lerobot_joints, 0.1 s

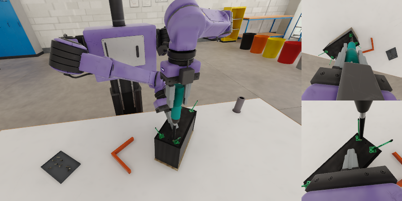R joints 99 -4 65 103 -106 -92 -37, 466 110 927, 72 7 -69, 9 -100 0, 0. L joints 107 28 87 87 -36 -117 97, 521 80 1096, 0 -1 -100, -3 -100 1, 36. Torso joints 773. Base. Camera 824 -102 1334, -79 25 -56, 33 94 -4
{"right_j1.pos": 99.4, "right_j2.pos": -3.8, "right_j3.pos": 64.7, "right_j4.pos": 102.7, "right_j5.pos": -106.1, "right_j6.pos": -92.2, "right_j7.pos": -37.2, "right_grip.pos": 0, "left_j1.pos": 107.2, "left_j2.pos": 27.6, "left_j3.pos": 86.5, "left_j4.pos": 87.3, "left_j5.pos": -36.2, "left_j6.pos": -116.5, "left_j7.pos": 97.4, "left_grip.pos": 39, "t1.pos": 772.5, "forward.pos": 0.0, "left.pos": 0.0, "turn_left.pos": 0.0}

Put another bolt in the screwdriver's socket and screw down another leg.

{"right_j1.pos": 99.1, "right_j2.pos": -3.8, "right_j3.pos": 64.5, "right_j4.pos": 102.4, "right_j5.pos": -106.0, "right_j6.pos": -91.8, "right_j7.pos": -37.4, "right_grip.pos": 0, "left_j1.pos": 108.4, "left_j2.pos": 26.6, "left_j3.pos": 86.5, "left_j4.pos": 85.2, "left_j5.pos": -34.4, "left_j6.pos": -117.9, "left_j7.pos": 97.0, "left_grip.pos": 0, "t1.pos": 772.6, "forward.pos": 0.0, "left.pos": 0.0, "turn_left.pos": 0.0}
